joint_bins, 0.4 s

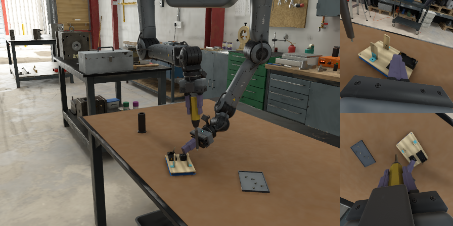R joints -3 2 -52 99 10 -88 43, 287 70 245, 7 12 -99, 0 -99 -12, 32. L joints -11 6 -59 42 32 34 -158, 237 19 57, 78 -52 -36, -55 -83 0, 0. Torso joints 705. Base. Camera 1417 395 594, -89 -34 -29, -36 93 1

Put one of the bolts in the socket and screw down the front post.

140 118 130 94 116 120 113 0 128 128 128 128 128 128 128 0 128 128 128 128
